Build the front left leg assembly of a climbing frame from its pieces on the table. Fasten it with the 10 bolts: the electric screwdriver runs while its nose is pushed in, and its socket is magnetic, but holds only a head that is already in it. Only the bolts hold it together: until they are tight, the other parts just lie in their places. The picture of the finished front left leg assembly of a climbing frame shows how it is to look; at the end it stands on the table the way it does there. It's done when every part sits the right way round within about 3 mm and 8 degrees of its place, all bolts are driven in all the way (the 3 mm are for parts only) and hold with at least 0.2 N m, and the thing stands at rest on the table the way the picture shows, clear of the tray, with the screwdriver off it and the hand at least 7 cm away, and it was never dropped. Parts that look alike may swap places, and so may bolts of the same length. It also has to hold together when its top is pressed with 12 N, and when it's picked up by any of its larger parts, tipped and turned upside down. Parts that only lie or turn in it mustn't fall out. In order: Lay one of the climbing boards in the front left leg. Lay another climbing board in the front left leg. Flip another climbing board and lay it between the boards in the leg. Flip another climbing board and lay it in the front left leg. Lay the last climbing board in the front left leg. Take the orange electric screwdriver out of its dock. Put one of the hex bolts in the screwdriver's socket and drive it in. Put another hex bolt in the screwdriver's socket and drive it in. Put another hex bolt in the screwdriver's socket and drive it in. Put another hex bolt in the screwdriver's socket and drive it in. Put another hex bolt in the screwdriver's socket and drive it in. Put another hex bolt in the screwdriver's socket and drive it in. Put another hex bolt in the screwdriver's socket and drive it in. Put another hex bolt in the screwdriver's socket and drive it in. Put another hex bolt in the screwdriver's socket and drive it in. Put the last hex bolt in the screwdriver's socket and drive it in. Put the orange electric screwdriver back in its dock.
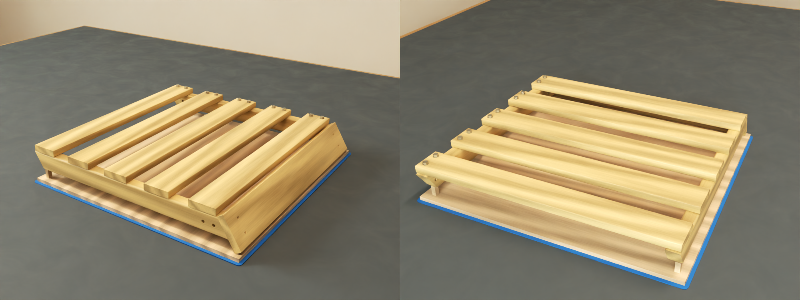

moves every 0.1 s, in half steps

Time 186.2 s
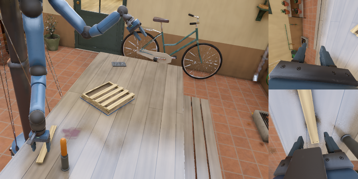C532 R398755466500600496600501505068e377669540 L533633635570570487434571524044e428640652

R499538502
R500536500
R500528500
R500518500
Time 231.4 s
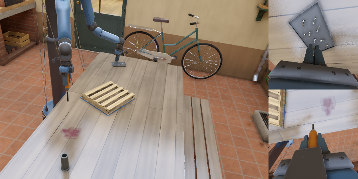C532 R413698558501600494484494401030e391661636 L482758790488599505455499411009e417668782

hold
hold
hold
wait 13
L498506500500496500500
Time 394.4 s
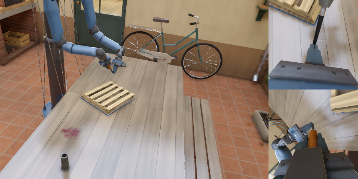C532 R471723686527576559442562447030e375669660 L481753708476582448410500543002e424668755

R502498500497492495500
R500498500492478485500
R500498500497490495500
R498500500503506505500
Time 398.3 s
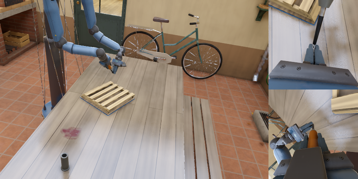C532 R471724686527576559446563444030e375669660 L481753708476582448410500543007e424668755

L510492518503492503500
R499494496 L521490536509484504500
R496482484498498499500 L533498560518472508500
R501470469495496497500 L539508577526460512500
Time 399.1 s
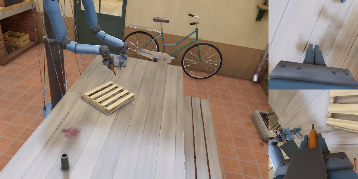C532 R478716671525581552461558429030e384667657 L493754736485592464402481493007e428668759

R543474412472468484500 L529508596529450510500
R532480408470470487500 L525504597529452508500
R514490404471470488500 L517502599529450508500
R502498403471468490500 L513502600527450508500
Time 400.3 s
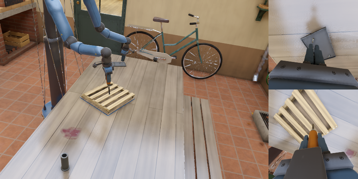C532 R476712603509599510542505409030e401658639 L498758793488599504460498408007e437665769

R461490406482466510500 L499512506502498500500
R463492420486470511500 L500504502
R470500443490478509500
R480508468493486506500
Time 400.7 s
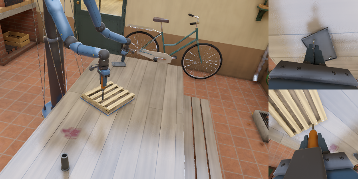C532 R469712588500600501559501419030e402655633 L498759793488599504460499408007e438664769

R490504486497494503500
hold
hold
hold
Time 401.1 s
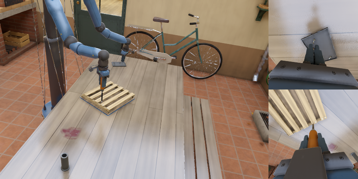C532 R468712587499600500560501420030e402655632 L498759794488599504460499408007e438664769

hold
hold
hold
hold
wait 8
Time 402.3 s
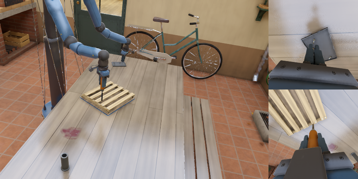C532 R468712587500600500560501420030e402655632 L498759793488599504460499408007e438664769

hold
hold
hold
hold
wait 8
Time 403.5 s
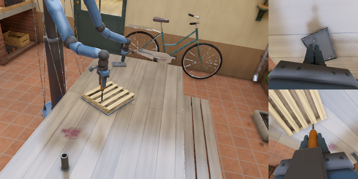C532 R468712587500600500560501420030e402655632 L498759793488599504460499408007e438664769

hold
hold
hold
hold
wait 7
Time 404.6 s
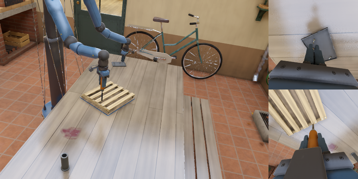C532 R468712587500600500560501420030e402655632 L498759793488599504460499408007e438664769

hold
R498500500 L498502500
R498508499 L498512500
R495514497 L499522502
R498512499 L499526502
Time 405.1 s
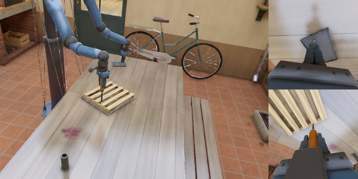C532 R468714587499600500560501420030e402655632 L498761793488599504460499408007e439663770

R498508500 L500524500
R500504500 L500516500
L500508500
R500498500 L498504500
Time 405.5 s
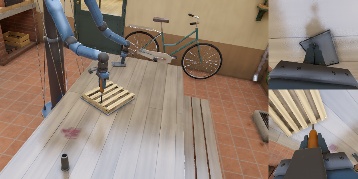C532 R467716586499600500560501420030e402655632 L498765794488599504460499408007e442662771

hold
R498500500
hold
hold
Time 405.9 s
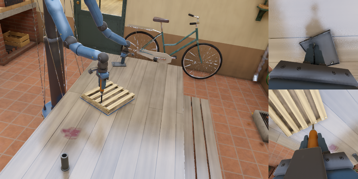C532 R467717586500600500560501420030e402655632 L497765794488599504460499408007e442662771

R500498502
R500502502
R500502500
hold
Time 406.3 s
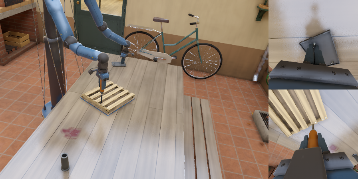C532 R467717586500600500560501420030e402655632 L497765794488599504460499408007e442662771

hold
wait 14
R498500500 L500500500502500500493
R498502500
R500502500 L498502500500500500500
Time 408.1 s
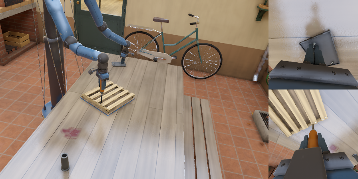C532 R467718586500600500560501420030e402655632 L498765794488599505460500408007e442662770

R500502500
hold
R500500502
R500500502498500500500 L500500502
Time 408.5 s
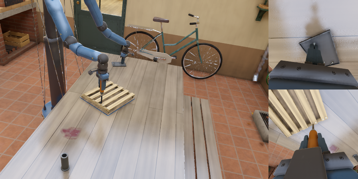C532 R467719586500600501560501420030e402655632 L497765793488599505460500408002e442662770

hold
hold
R500498500
R500502500
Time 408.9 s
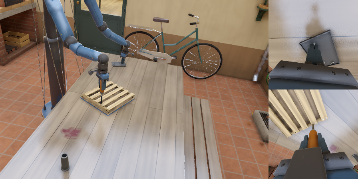C532 R467719586499600500560500420030e402655632 L498765794488599505460500408002e442662770

R500504500
R498506500
R498510500
R498512500
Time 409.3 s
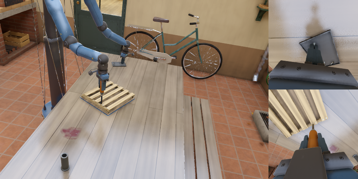C532 R467719586500600500560500420030e402655632 L497765794488599505460500408002e442662771

R500510500
R500510500
hold
hold
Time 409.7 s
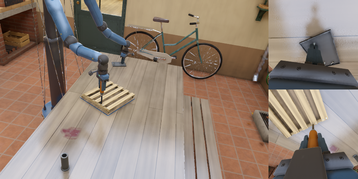C532 R467720586499600500560500420030e402655632 L497765794488599505460500408002e442662771

hold
hold
hold
hold
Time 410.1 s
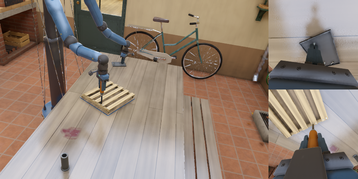C532 R468720586499600500560500420030e402655632 L497765794488599505460500408002e442662771

hold
hold
hold
hold
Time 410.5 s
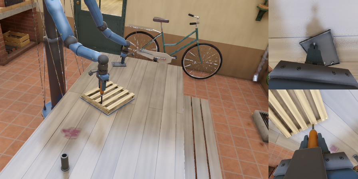C532 R468720586499600500560500420030e402655632 L497765794488599505460500408002e442662770

hold
hold
hold
hold
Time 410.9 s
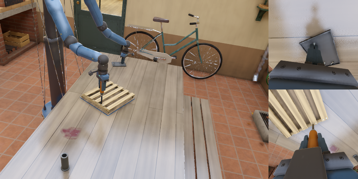C532 R468720586499600500560500420030e402655632 L497765794488599505460500408002e442662770

R498508500 L500494500
R498510500 L502476500
L501460496
R498510499 L501452487498506500500
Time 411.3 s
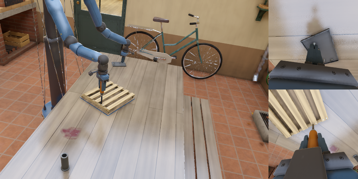C532 R467720586499600500560500420030e402655632 L498761794488599505460500408002e439664769

L501460469492514500500
R500512500 L505480443485526499500
R500512500 L506496421481538498500
L504504404477546497500
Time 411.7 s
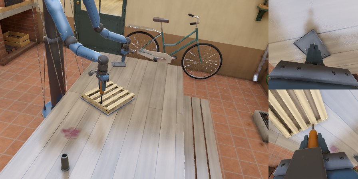C532 R467721586500600500560500420030e403655632 L498755783490599498444492418002e434666766

L501506399474550496500
L498504398474550494500
L494504397472550494500
L488502398472548494500
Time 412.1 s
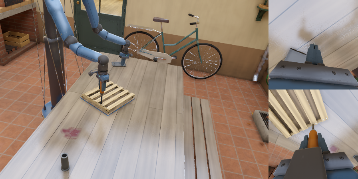C532 R468721586499600500560500420030e403655632 L498757761489598483417482447002e432667762

L482500399473548492500
L478498400473548490500
L476496401471548490500
L471492404471548490500
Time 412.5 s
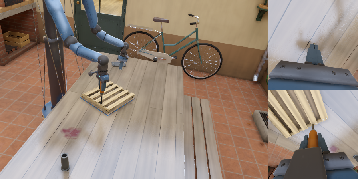C532 R468721586499600500560500420030e403655632 L494756739487594468403481485002e429667759

L467490405473548490500
L464490408472548488500
L461490413471546488500
L461490423473540490500
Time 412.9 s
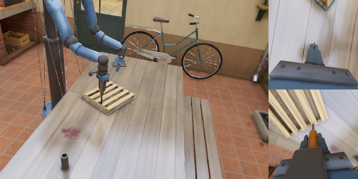C532 R468721586499600500560500420030e403655632 L486754719481587455403491523002e426668756

L466490436477532491500
L477492454482524494500
L487494472489514496500
L495496487496506499500
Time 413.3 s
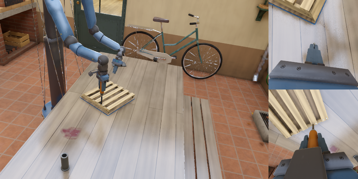C532 R467721586499600500560500420030e403655632 L481753709476582449409499541002e425668755

hold
hold
hold
hold
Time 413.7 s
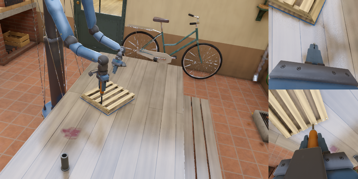C532 R468721586499600500560500420030e403655632 L481752708476582448409500542002e425668755

hold
hold
hold
hold
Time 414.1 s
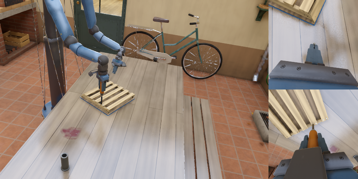C532 R468721586499600500560500420030e403655632 L481752708476582448409500542002e425668755

hold
hold
hold
hold
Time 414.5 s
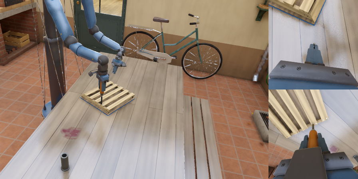C532 R468721586499600500560500420030e402655632 L481752708476582448409500542002e425668755

hold
hold
hold
hold
